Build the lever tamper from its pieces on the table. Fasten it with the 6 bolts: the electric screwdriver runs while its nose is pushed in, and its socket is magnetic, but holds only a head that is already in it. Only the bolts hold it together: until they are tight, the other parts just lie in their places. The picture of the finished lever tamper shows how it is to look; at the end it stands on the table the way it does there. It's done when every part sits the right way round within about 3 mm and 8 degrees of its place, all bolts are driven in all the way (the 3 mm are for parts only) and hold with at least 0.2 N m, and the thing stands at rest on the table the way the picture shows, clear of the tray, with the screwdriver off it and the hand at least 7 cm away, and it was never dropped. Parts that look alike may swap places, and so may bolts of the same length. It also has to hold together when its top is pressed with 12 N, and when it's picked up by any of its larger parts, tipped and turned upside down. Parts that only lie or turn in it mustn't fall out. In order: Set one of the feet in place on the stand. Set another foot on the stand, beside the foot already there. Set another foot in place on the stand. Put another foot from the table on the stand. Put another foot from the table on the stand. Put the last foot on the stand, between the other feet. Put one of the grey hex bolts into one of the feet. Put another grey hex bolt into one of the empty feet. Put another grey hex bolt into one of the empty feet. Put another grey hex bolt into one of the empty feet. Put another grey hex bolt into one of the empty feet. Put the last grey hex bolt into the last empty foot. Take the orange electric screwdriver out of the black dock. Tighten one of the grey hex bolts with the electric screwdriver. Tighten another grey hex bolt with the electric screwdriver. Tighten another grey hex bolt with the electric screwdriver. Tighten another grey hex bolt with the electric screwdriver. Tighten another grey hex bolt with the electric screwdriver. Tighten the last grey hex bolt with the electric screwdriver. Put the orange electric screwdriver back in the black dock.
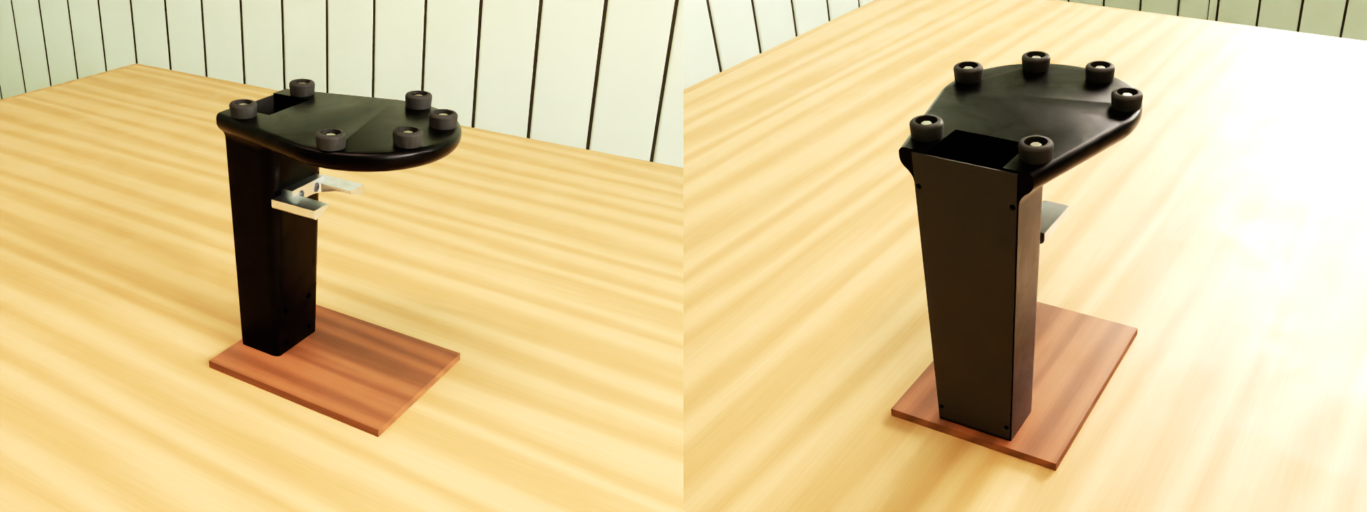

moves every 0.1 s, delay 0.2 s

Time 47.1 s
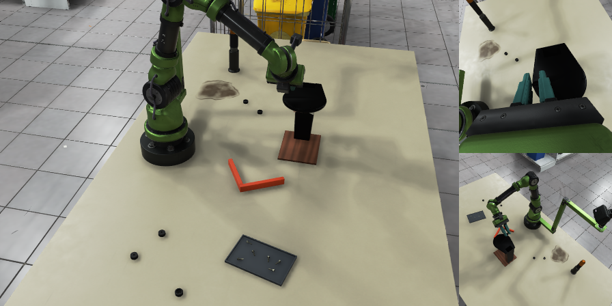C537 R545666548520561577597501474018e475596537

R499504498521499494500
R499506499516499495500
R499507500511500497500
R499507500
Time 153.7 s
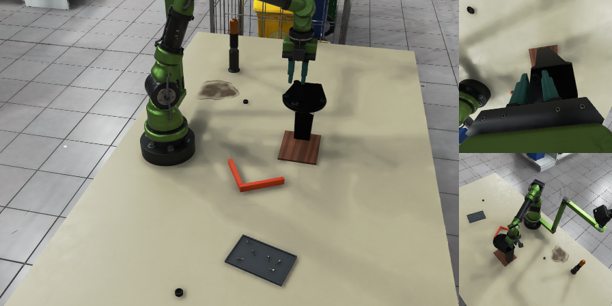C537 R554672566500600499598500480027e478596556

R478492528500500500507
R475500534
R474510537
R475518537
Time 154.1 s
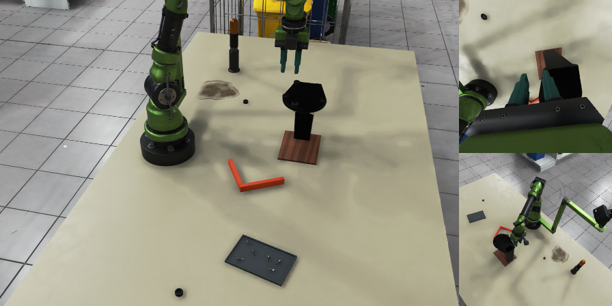C537 R546667575500600499598500480034e471594556

R477525536
R480529534
R481532532501500500505
R481535531
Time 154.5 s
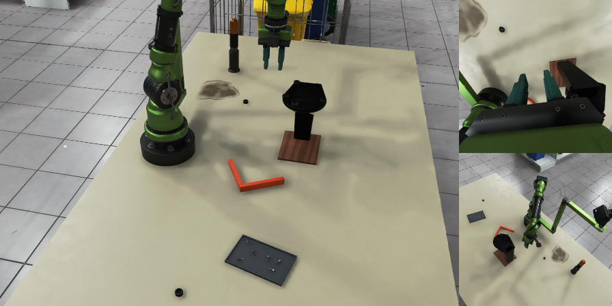C537 R535676591500600499598500480034e469594558

R482537529
R483536527500500500497
R484535525e514507514
R485535524
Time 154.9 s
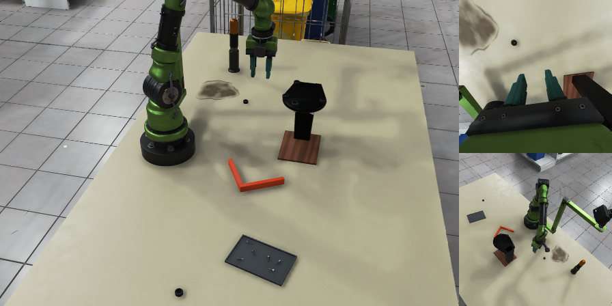C537 R527691604500600499598500480039e473596564

R487534522e517509515
R489532521
R492528517e517510513
R493524513
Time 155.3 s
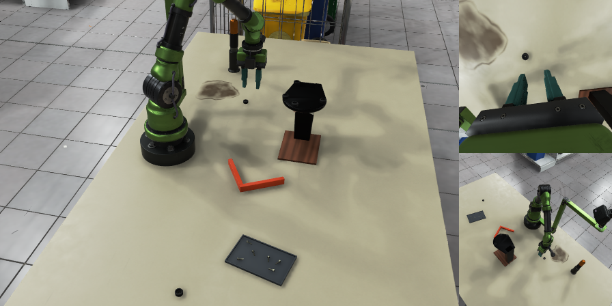C537 R521707614500600499598500480036e480600572

R495518509
R497512506
R500507503
hold
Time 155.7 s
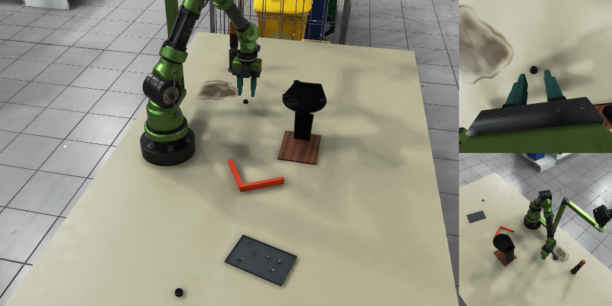C537 R518716619500600499598500480036e485604576

R500500501
hold
hold
hold
hold
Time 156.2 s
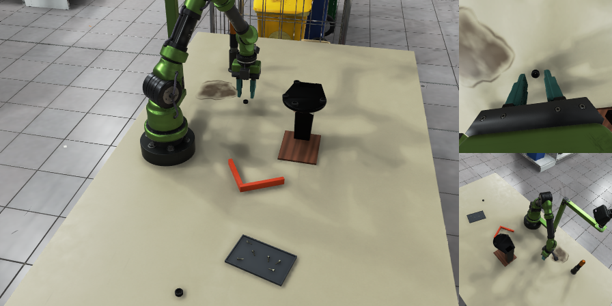C537 R518717620500600499598500480036e485604577

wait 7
R500500500500500500503
R500501499
R500503499500500500497
R499506500
R498508500500500500497
R499509499
R500509499500500500497
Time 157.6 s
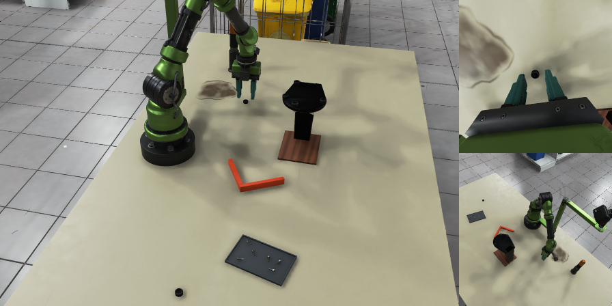C537 R517719620500600499598500480038e486605578

R500508500500500500497
R500506500
R500504500
R500502499
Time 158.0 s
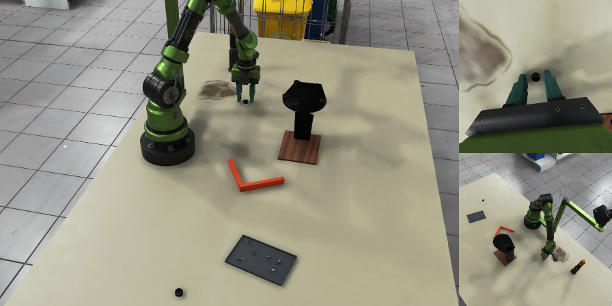C537 R517723619500600499598500480030e487606579

R500501500500500500497
R500500500
hold
R500500500500500500497
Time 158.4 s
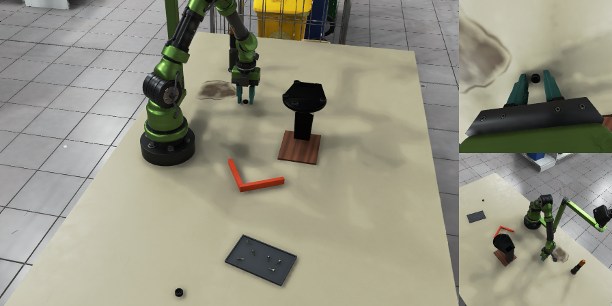C537 R517724619500600499598500480033e488606579

R500500500
R500500500500500500497
hold
R500500500500500500497
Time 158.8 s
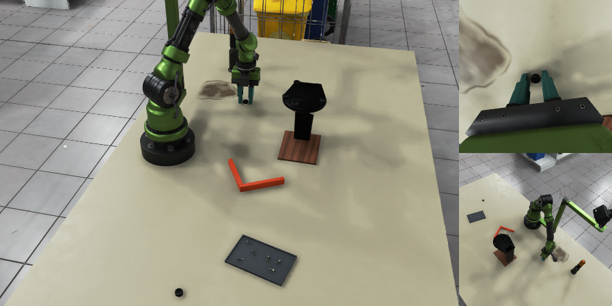C537 R517724619500600499598500480024e488606579

hold
R500500500500500500497
hold
R500500500500500500497
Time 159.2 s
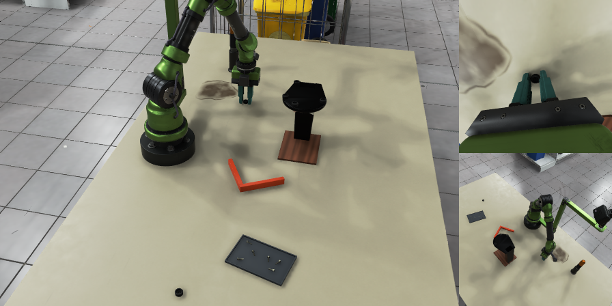C537 R517724619500600499598500480018e488606579

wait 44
R500499500
R500497500
R500493500
R501487499
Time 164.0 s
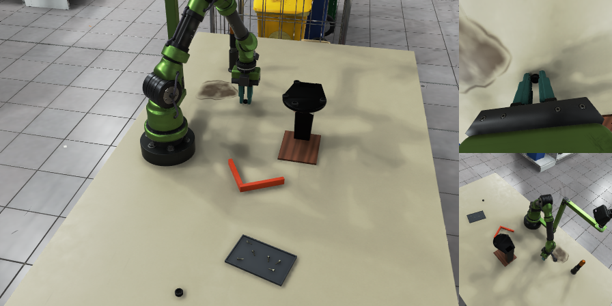C537 R517723619500600499598500480018e487606579

R505481496
R512475490
R518471484
R522467480
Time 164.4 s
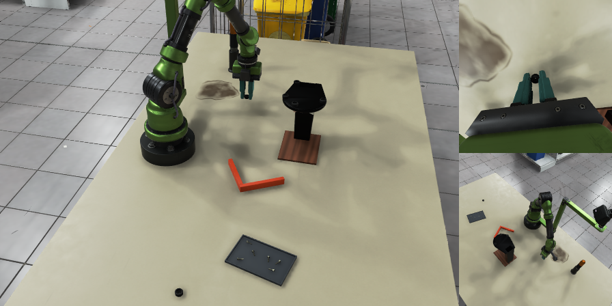C537 R520715617500600499598500480018e485603575

R525465479
R526466478
R527467478
R527465479
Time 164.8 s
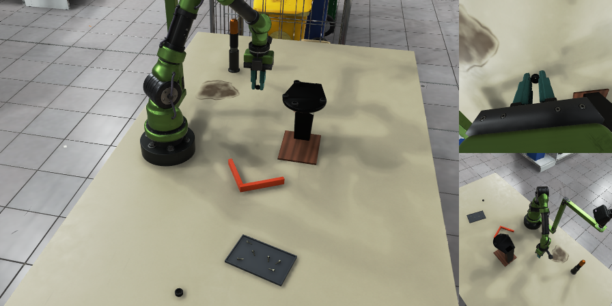C537 R530700608500600500598500480018e481599567

R526464478
R525464477
R524466476
R524469474
